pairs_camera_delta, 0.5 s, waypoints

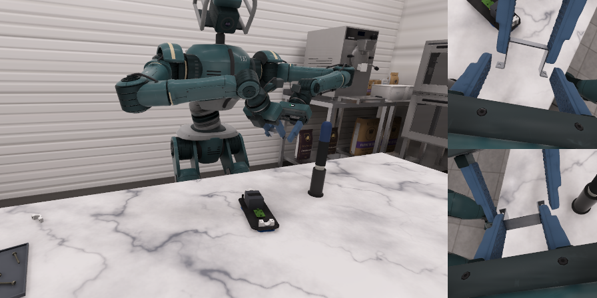R 162 -57 806, 48 54 69, 69 25 -68, 43. L 180 -46 830, -54 80 -26, -69 -25 68, 76. Base. Camera 373, 4 -95 -31

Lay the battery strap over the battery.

R: position x=-3 y=-1 z=-5 rotation rx=-0.3 ry=+0.1 rz=+0.0 grip=-10 | L: position x=+25 y=-28 z=+14 rotation rx=+4.1 ry=-1.9 rz=-2.1 | base forward=+1 left=-1 turn_left=+0.0
